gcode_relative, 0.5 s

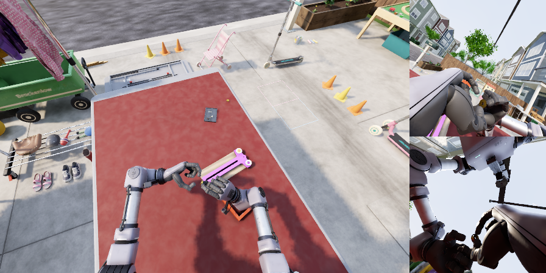R 426 10 982, 48 86 18, -39 3 92, 2, tips 16 34 108, 22 57 109, 5 45 63, -12 43 56, -28 40 51. L 431 23 979, -48 -86 -17, -79 50 -36, 15, tips 16 -26 109, 23 -68 110, 5 -43 74, -11 -40 66, -27 -37 60. Base. Head 0 58. Camera 229 0 1627, 53 0 -85, 0 -100 0

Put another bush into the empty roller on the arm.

T1 G91 G1 X0.0 Y0.0 Z0.0 A0.0 B0.0 C0.0 S0.5
T2 G91 G1 X-7.6 Y-13.4 Z-3.6 A-1.3 B0.4 C1.5 S14.7
